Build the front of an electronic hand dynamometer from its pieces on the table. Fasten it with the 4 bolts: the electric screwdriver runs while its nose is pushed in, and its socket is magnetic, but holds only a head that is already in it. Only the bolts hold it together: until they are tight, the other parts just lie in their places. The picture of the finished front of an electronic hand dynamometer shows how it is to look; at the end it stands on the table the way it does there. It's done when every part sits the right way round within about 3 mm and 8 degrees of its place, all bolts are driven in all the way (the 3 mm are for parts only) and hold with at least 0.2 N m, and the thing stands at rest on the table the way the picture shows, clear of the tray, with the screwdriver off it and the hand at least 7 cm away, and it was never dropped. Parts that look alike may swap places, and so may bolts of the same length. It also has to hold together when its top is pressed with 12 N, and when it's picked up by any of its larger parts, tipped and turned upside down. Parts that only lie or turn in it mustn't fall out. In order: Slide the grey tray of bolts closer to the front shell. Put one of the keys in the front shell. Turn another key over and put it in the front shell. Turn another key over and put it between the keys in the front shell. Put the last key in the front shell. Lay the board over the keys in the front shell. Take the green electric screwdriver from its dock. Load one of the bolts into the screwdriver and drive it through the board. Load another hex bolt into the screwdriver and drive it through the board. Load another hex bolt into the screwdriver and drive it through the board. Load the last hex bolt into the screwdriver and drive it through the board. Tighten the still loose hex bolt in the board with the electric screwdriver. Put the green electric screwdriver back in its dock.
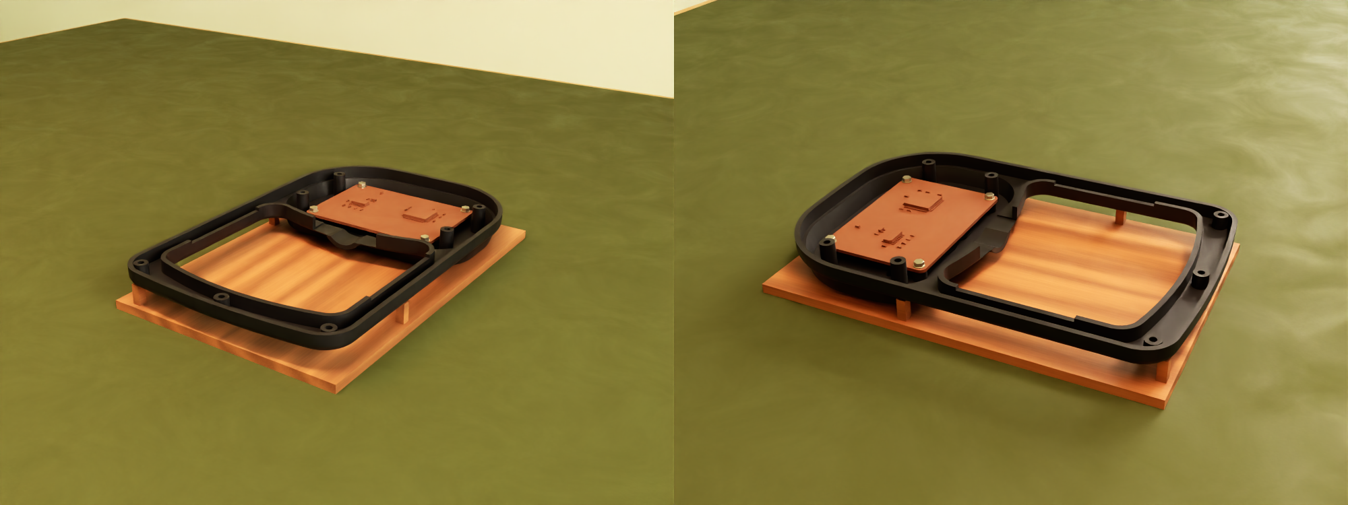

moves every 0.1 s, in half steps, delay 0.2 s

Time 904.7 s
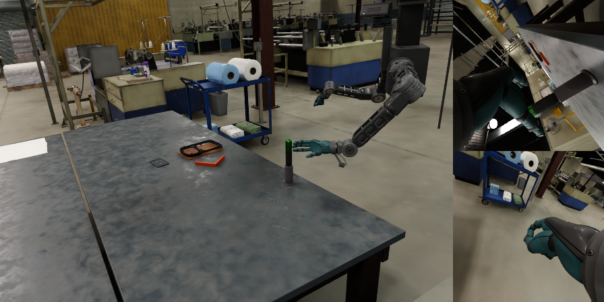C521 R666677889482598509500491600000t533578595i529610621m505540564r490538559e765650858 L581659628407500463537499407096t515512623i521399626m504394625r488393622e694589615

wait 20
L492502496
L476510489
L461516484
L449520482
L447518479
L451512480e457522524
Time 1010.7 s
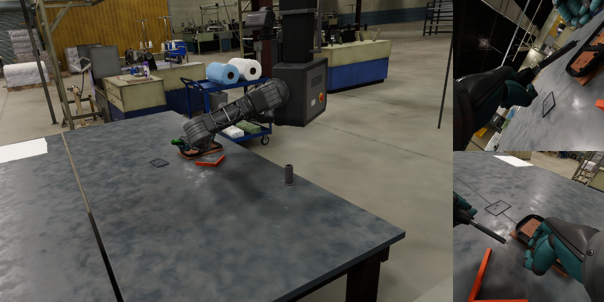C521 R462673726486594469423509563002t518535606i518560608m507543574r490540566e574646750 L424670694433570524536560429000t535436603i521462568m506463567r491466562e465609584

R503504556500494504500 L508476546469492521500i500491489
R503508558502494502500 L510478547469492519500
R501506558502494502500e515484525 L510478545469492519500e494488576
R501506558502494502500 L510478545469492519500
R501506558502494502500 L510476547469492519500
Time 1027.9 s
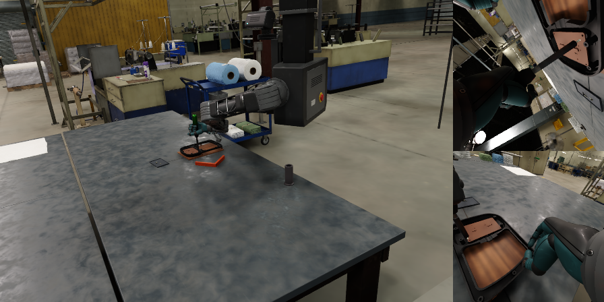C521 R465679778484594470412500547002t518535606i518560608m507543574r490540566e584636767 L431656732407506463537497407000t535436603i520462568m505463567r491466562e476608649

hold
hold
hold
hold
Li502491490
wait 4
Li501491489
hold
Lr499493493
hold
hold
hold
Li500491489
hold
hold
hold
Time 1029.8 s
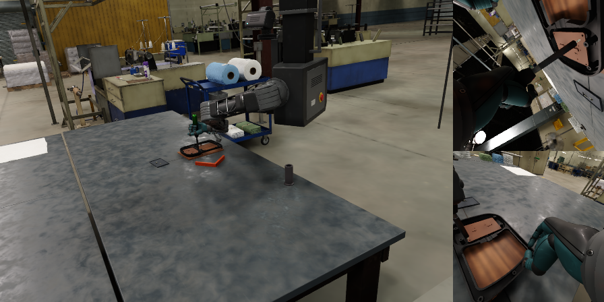C521 R465679778484594470412500547002t518535606i518560608m507543574r490540566e584636767 L431656732407506463537497407000t535436603i520462568m505463567r491466562e476608649

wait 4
Li501491489
hold
hold
hold
Lm501490492
hold
hold
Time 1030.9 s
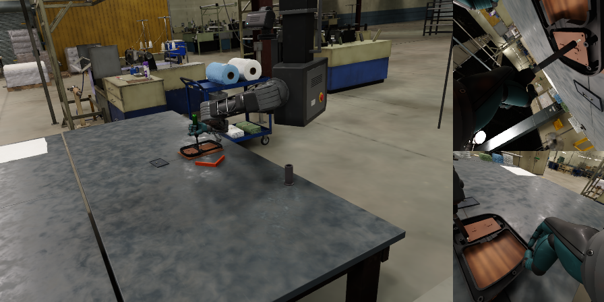C521 R465679778484594470412500547002t518535606i518560608m507543574r490540566e584636767 L431656732407506463537497407000t535436603i520462568m505463567r491466562e476608649

hold
Lm500491491
hold
Lm499491491
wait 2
Lr499493492
Li502491489
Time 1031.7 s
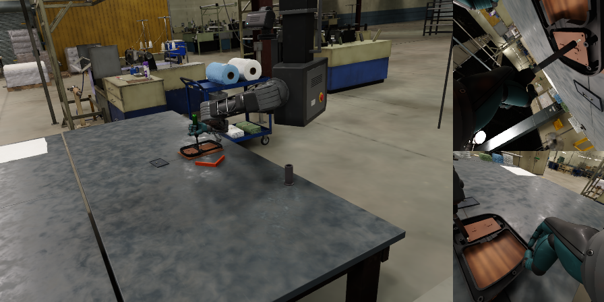C521 R465679778484594470412500547002t518535606i518560608m507543574r490540566e584636767 L431656732407506463537497407000t535436603i520462568m505463567r491466562e476608649

hold
hold
hold
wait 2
Li501491490r500492493
hold
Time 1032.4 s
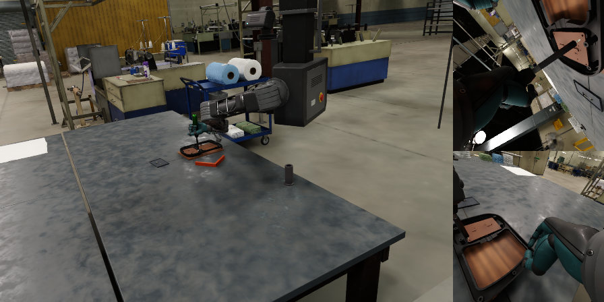C521 R465679778484594470412500547002t518535606i518560608m507543574r490540566e584636767 L431656732407506463537497407000t535436603i520462568m505463567r491466561e476608649

hold
Lm500490492
hold
Li500491489
hold
hold
hold
hold
hold
Lm500491491
Lr499493493
Li501491489
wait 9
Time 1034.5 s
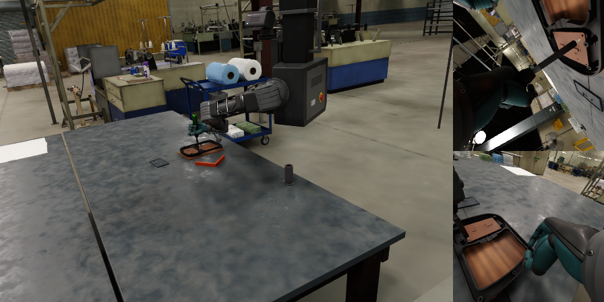C521 R465679778484594470412500547002t518535606i518560608m507543574r490540566e584636767 L431656732407506463537497407000t535436603i520462568m506463567r491466562e476608649

hold
hold
hold
hold
Lm499491491
hold
hold
Li502491489
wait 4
Lm500490491
Li501491489
hold
hold
hold
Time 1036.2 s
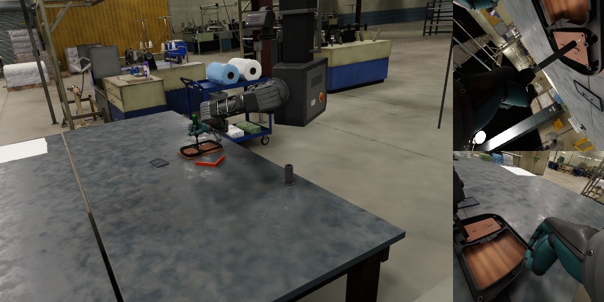C521 R465679778484594470412500547002t518535606i518560608m507543574r490540566e584636767 L431656732407506463537497407000t535436603i520462568m505463567r491466562e476608649

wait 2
L500500502
L500502504i500491489
R500500502 L500504504m500490492
L498504504
L496506504
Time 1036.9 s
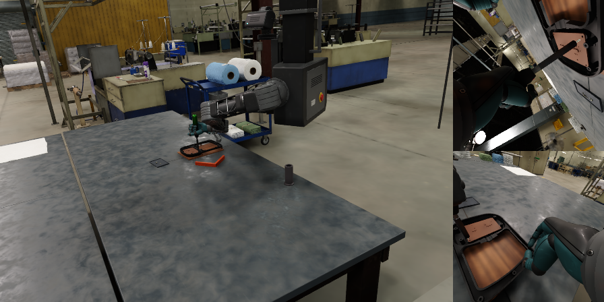C521 R465679778484594470412500547002t518535606i518560608m507543574r490540566e584636767 L431657733407506463537497407000t535436603i520462568m505463567r491466562e476608649

hold
L500504502
L500504502
Li501491489
hold
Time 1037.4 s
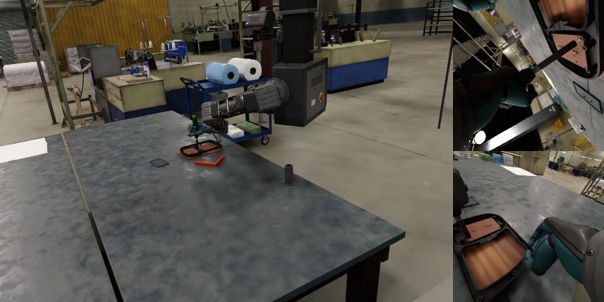C521 R465679778484594470412500547002t518535606i518560608m507543574r490540566e584636767 L431658733407506463537497407000t535436603i520462568m505463568r491466562e477609650

L500502498
Lm500491491
hold
Lr500493492
L502500498
L504502500
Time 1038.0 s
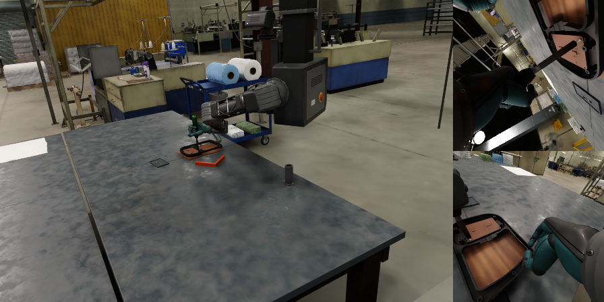C521 R465679778484594470412500547002t518535606i518560608m507543574r490540566e584636767 L431658733407506463537498407000t535436603i520462568m505463567r490466562e477609650

hold
L502502502
L500502502i502491490
hold
L500502500
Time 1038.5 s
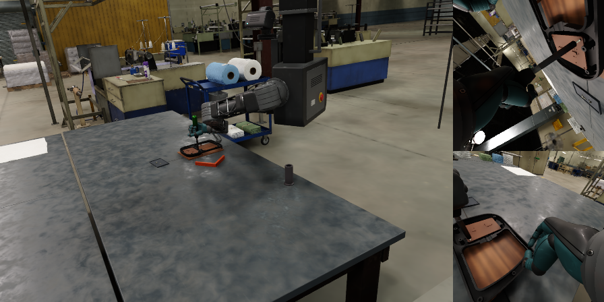C521 R465678778484594470412500547002t518535606i518560608m507543574r490540566e584636767 L431658733407506463537498407000t535436603i520462568m505463567r491466561e477609650

hold
L500502500r499492493
hold
L502502498
Li501491490
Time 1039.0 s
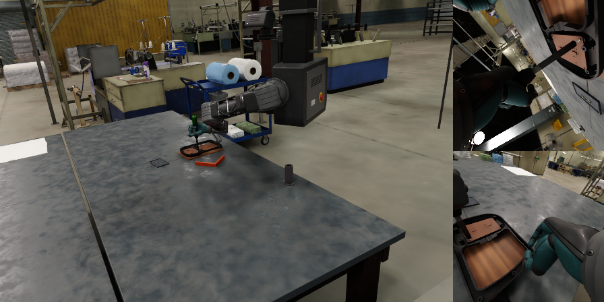C521 R465679778484594470412500547002t518535606i518560608m507543574r490540566e584636767 L431658733407506463537497407000t535436603i520462568m505463567r491466561e477609650

L502502500
L504504502
hold
hold
L500504500
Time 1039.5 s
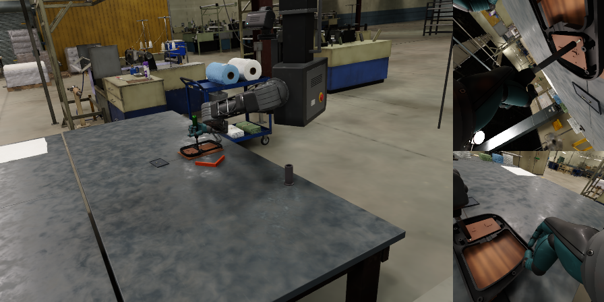C521 R464678778484594470412500547002t518535606i518560608m507543574r490540566e584636767 L431658733407506463537498407000t535436603i520462568m505463567r491466561e477609650

hold
Li500491489
L502502498
hold
L502502498
hold
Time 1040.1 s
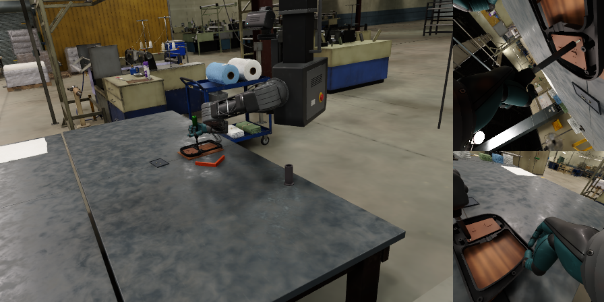C521 R465678778484594470412500547002t518535606i518560608m507543574r490540566e584636767 L431659733407506463537498407000t535436603i520462568m505463567r491466561e477609650

L502504498i501491489
hold
hold
L500504498
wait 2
L502504498
hold
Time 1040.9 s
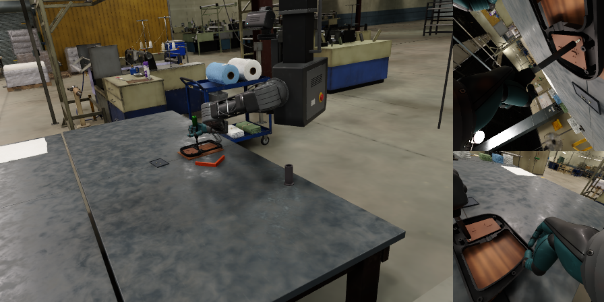C521 R465678778484594470412500547002t518535606i518560608m507543574r490540566e584636767 L431659733407507463537498407000t535436603i520462568m505463567r491466561e477609650

Li502491489
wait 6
Li501491489m500490492
hold
hold
hold
hold
L502500498
L502496498
L500494498
L500492500
Li500491489
hold
hold
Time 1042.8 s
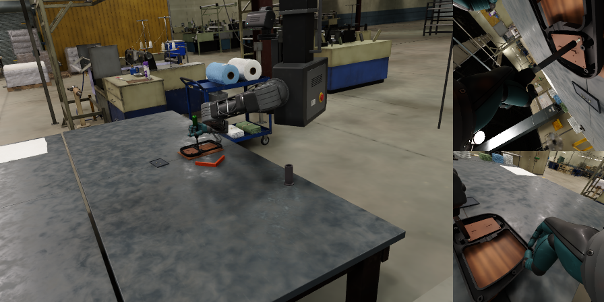C521 R465679778484594470412500547002t518535606i518560608m507543574r490540566e584636767 L431658733407506463537497407000t535436603i520462568m506463568r491466562e477609649

Lm500491491
hold
Li501491489
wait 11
Li502491489
hold
hold
hold
hold
Li501491489
hold
hold
hold
hold
hold
hold
Li500491489
hold
hold
Lm499491491
hold
hold
hold
Li501491489
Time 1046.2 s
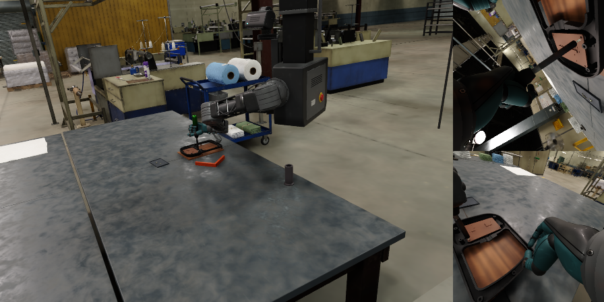C521 R465679778484594470412500547002t518535606i518560608m507543574r490540566e584636767 L431657733407506463537497407000t535436603i520462568m505463567r491466562e477609649

hold
hold
hold
Lm500490491
hold
hold
hold
Li502491490
hold
hold
hold
Lm500490492
hold
Li501491489
hold
hold
Lm500491491
hold
hold
hold
hold
Li500491489
hold
hold
hold
hold
Li501491489
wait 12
Li502491489
Lr500493492
hold
hold
hold
Li501491489
hold
hold
hold
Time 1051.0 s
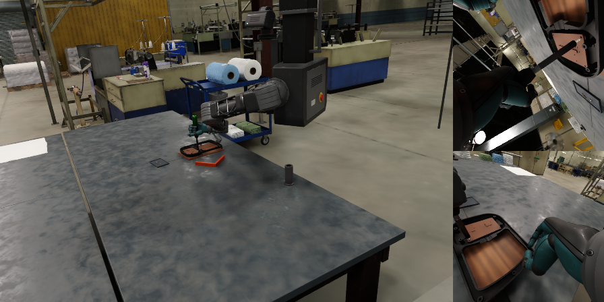C521 R465679778484594470412500547002t518535606i518560608m507543574r490540566e584636767 L431657733407506463537497407000t535436603i520462568m506463567r491466561e477609649

hold
Lr499492493
Li500491489
hold
hold
hold
hold
hold
hold
hold
hold
hold
Li501491489
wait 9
Li502491490
hold
hold
hold
hold
Li501491489
Lr499492493
hold
hold
hold
hold
Li500491489
hold
Lm499490492
hold
hold
hold
L502500502
Li501491489
L502500502m500491491
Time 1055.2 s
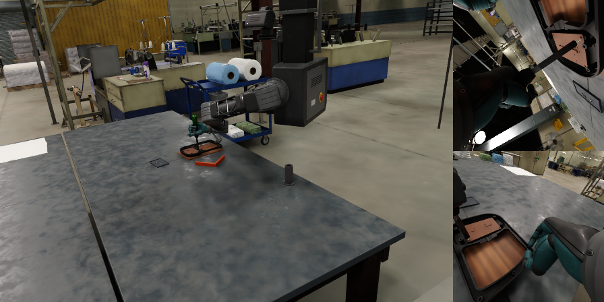C521 R465679778484594470412500547002t518535606i518560608m507543574r490540566e584636767 L431657733407506463537497407000t535436603i520462568m505463568r490466562e477609649

L502500500
L500502500
L500502502
hold
L498500500i502491489
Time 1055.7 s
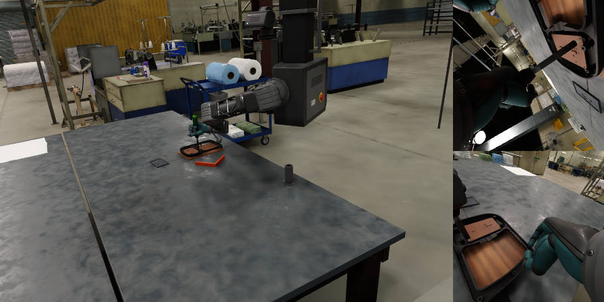C521 R465679778484594470412500547002t518535606i518560608m507543574r490540566e584636767 L432658733407506463537497407000t535436603i520462568m505463567r490466562e477609650

L498500498m501491491
hold
L502498498
hold
hold
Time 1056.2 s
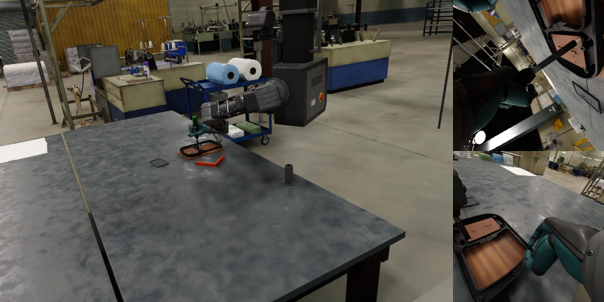C521 R465679778484594470412500547002t518535606i518560608m507543574r490540566e584636767 L432658733407506463537498407000t535436603i520462568m506463567r491466562e477609650

L500500502
Lm499491491
Li501491490
L498502502
Lr499493492
L498502500
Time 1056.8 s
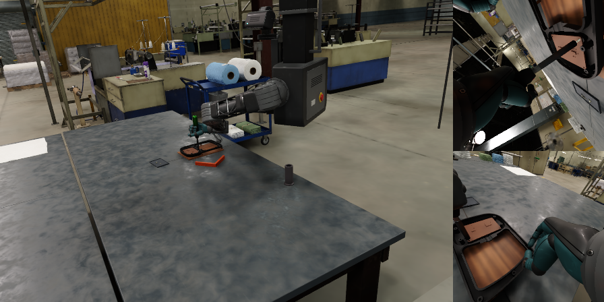C521 R465679778484594470412500547002t518535606i518560608m507543574r490540566e584636767 L432658733407506463537497407000t535436603i520462568m505463567r491466562e477609650

L498502498i501491489
hold
L500502498
Lm500490492
L502502498
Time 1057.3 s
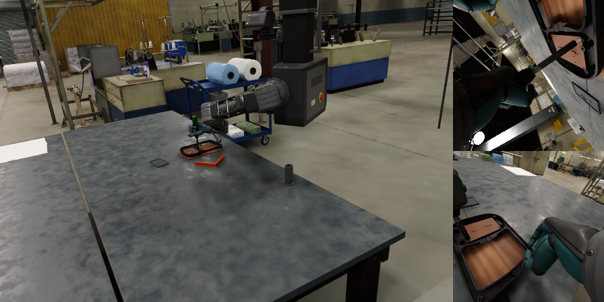C521 R465679778484594470412500547002t518535606i518560608m507543574r490540566e584636767 L431658733407507463537497407000t535436603i520463567m505463567r490466561e477609649

L504502500
L502502502r500492493
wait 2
L500502500
hold
Li500491490
L502500498
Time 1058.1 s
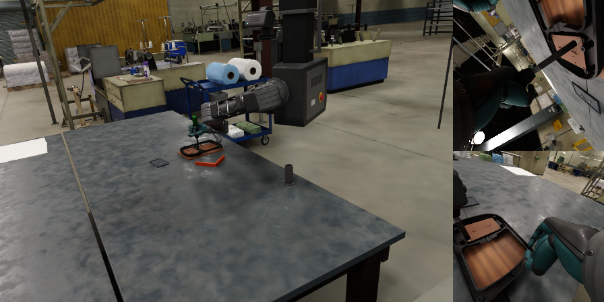C521 R465679778484594470412500547002t518535606i518560608m507543574r490540566e584636767 L431658733407506463537497407000t535436603i520463568m505463567r491466562e477609649

hold
L498498498
hold
Lm500491491
L500498500
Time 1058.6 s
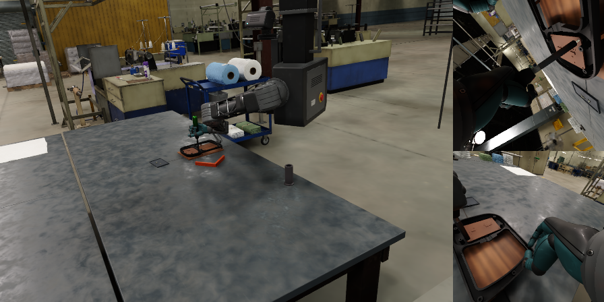C521 R465678778484594470412500547002t518535606i518560608m507543574r490540566e584636767 L432659732407506463537497407000t535436603i520462568m505463568r491466562e477610649

Li501491489
L500498500
hold
hold
hold
hold
Lr499493492
Li502491489
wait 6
Li501491490
hold
Lr499492493
hold
hold
Li500491489
hold
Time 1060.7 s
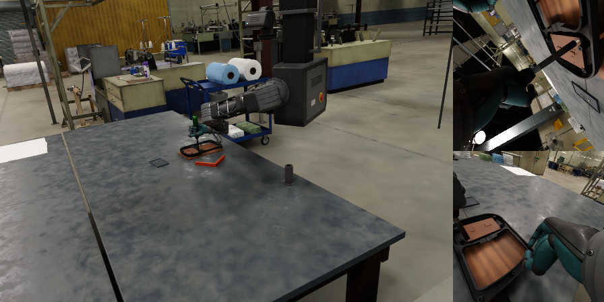C521 R465679778484594470412500547002t518535606i518560608m507543574r490540566e584636767 L432659732407506463537497407000t535436603i520462568m505463567r490466561e477610649

hold
hold
hold
hold
hold
Li501491489r500492493
hold
hold
hold
hold
hold
hold
hold
Li502491489
hold
hold
hold
hold
hold
Lr499493493
Li501491489
hold
hold
hold
hold
Li500491489
hold
hold
hold
hold
hold
hold
hold
Li501491489
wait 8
Li502491489
hold
hold
Lm500490492
hold
hold
hold
Li501491489
hold
hold
hold
hold
hold
Li500491489m499491491
hold
hold
hold
hold
hold
Lm500491491r499493492
hold
Li501491489
hold
hold
hold
hold
Li502491490m501490492r500492493
hold
hold
hold
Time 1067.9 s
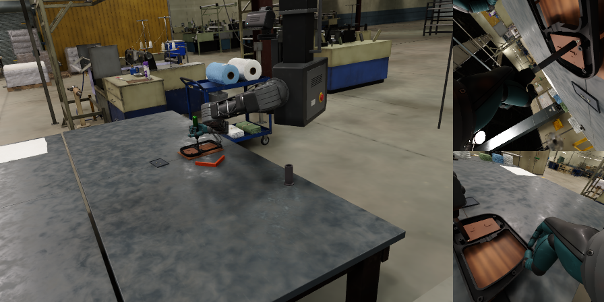C521 R465679778484594470412500547002t518535606i518560608m507543574r490540566e584636767 L432659732407506463537497407000t535436603i520462568m505463567r490466561e477610649

hold
Lm499491491
Li501491489
hold
hold
hold
Li500491489
hold
hold
hold
hold
Lr499493493
hold
Li501491489
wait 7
L500502500
L500504500i502491489
L500506500
L500504500
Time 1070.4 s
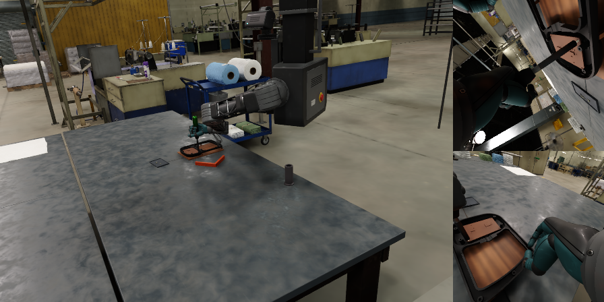C521 R465679778484594470412500547002t518535606i518560608m507543574r490540566e584636767 L432659732407506463537497407000t535436603i520462568m505463567r491466561e477610649

L500506500
L500508500
L500510500
L502510500
L502510498i501491490m501490491
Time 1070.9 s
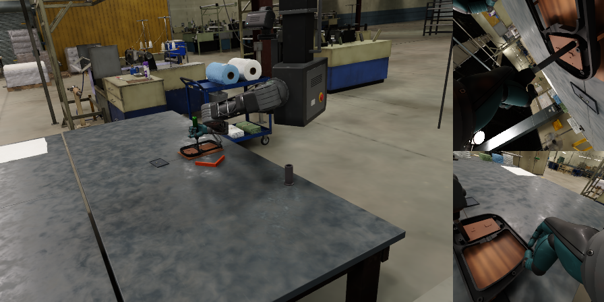C521 R465678778484594470412500547002t518535606i518560608m507543574r490540566e584636767 L431660732407506463537497407000t535436603i520463568m505463567r490466561e477610649

hold
hold
hold
hold
hold
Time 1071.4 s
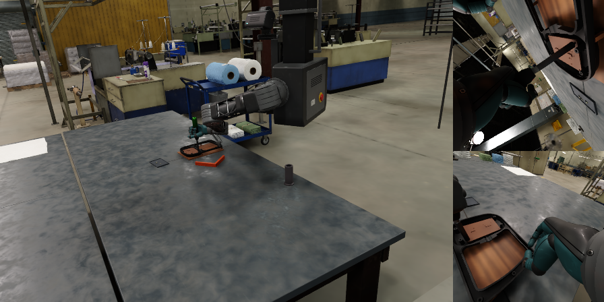C521 R464679778484594470412500547002t518535606i518560608m507543574r490540566e584636767 L431661732407507463537498407000t535436603i520462568m506463567r490466561e477611649

Lm500490492
hold
hold
Lm499491491
hold
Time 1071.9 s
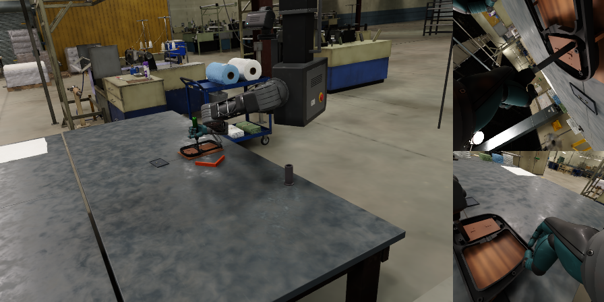C521 R464678778484594470412500547002t518535606i518560608m507543574r490540566e584636767 L431661732407507463537498407000t535436603i520462568m506463567r490466561e477611649

hold
hold
Li501491490
Lr500492493
hold
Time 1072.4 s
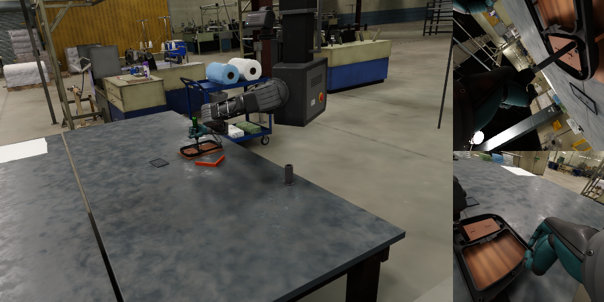C521 R464678778484594470412500547002t518535606i518560608m507543574r490540566e584636767 L431661732407507463537498407000t535436603i520462568m505463567r490466561e477611649

hold
hold
hold
Lm500490492
hold
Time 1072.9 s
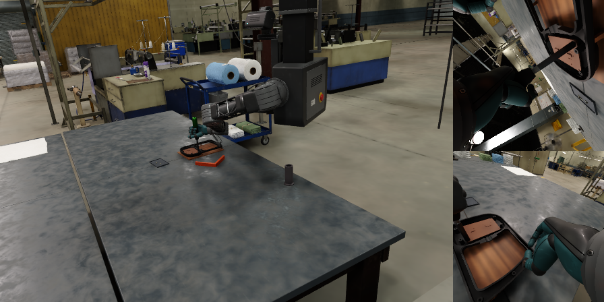C521 R464678778484594470412500547002t518535606i518560608m507543574r490540566e584636767 L431661732407507463537498407000t535436603i520462568m505463567r491466561e477611649

hold
L502502500
L502498500m501491491e500494504
L500498498500500500500
L498498498502500498500r499493493
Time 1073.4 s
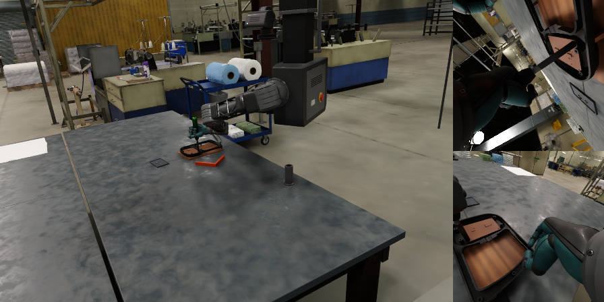C521 R465678778484594470412500547002t518535606i518560608m507543574r490540566e584636767 L431660732407507463537497407000t535436603i520462568m505463568r491466562e477611649

L488504495505500488500
L476510491509500476500i500491489
L469514489513500469500
L469516487513500469500m499491491
L474516489513502471500
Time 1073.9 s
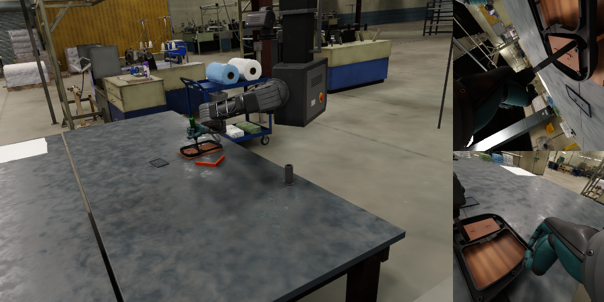C521 R465678778484594470412500547002t518535606i518560608m507543574r490540566e584636767 L429662731408515463537497407000t535436603i520462568m506463567r491466562e475609647

L478512491511502474500i501491489
L486504495507500482500
L494494500
L502486504500500500500
L506478504498500504500e498486506
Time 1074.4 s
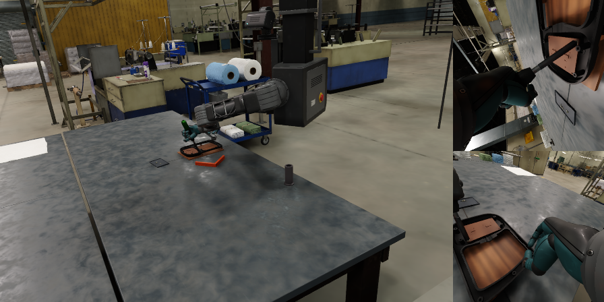C521 R465679778484594470412500547002t518535606i518560608m507543574r490540566e584636767 L423666728415539466536498407000t535436603i520462568m505463567r491466562e471609640

L514470507495500512500
L522462509493500522500
L526464511491500526500
L526468509489500526500
L524476507489500524500
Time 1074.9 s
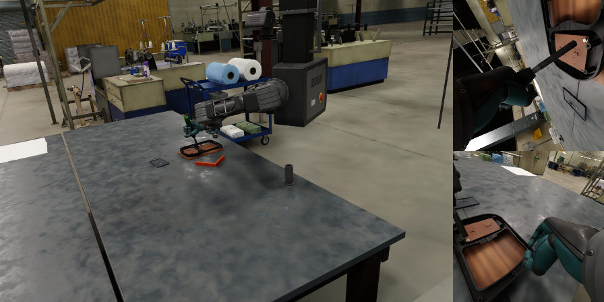C521 R465679778484594470412500547002t518535606i518560608m507543574r490540566e584636767 L426659730411527465536498407000t535436603i520462568m505463567r491466562e471606642

L520480507491500520500
L512488507495500512500
Li502491489
hold
hold
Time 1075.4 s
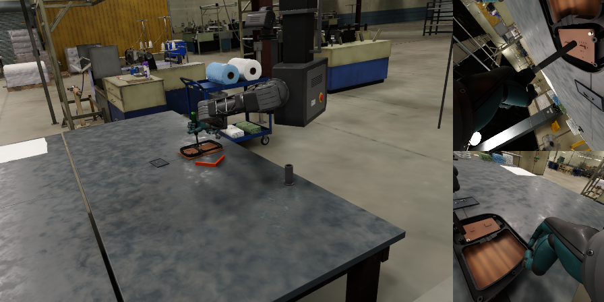C521 R465679778484594470412500547002t518535606i518560608m507543574r490540566e584636767 L431653732407509463537498407000t535436603i520462568m505463567r491466562e474606647

hold
Li501491489m500490492
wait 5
L500498500
Lm500491491
hold
hold
hold
hold
Lr500493492
hold
hold
Li500491489
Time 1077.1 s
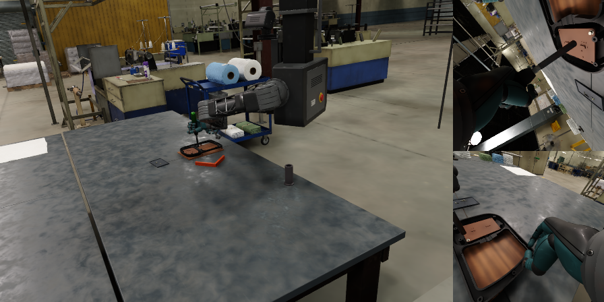C521 R465679778484594470412500547002t518535606i518560608m507543574r490540566e584636767 L431653732407509463537498407000t535436603i520462568m506463567r491466561e474606647

hold
hold
Li501491489r499492493
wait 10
Lm500490492
hold
hold
hold
hold
hold
hold
Li502491489
hold
hold
Li501491489
hold
hold
hold
hold
hold
Lm499491491
hold
Lr499492493
hold
hold
hold
hold
hold
Lm500490491
hold
hold
Li500491489
hold
hold
hold
Li501491489
hold
Lm501490492
hold
hold
hold
hold
Lm500491491
hold
Li502491489m499491491
hold
hold
hold
hold
hold
Li501491489
hold
hold
hold
hold
hold
hold
hold
hold
hold
Lm500490492
Lr500492493
Li500491489
hold
hold
hold
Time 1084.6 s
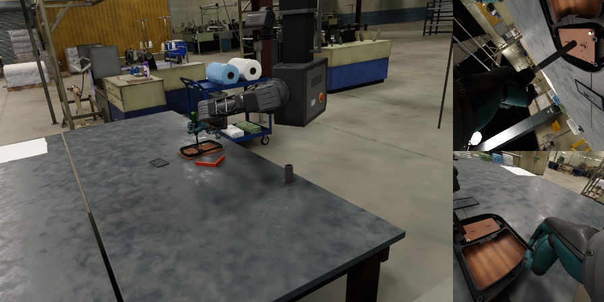C521 R465679778484594470412500547002t518535606i518560608m507543574r490540566e584636767 L431653732407509463537498407000t535436603i520462568m505463568r491466562e474606647

hold
hold
Li501491489m500491491
hold
hold
hold
hold
hold
Lr499493492
hold
Li502491489
hold
hold
hold
hold
Lr499492493
hold
Li501491490
hold
hold
hold
hold
hold
hold
Li500491489
Lm500490492
hold
hold
hold
hold
Li501491489
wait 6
Li502491489r500492493
Lm500491491
hold
hold
hold
hold
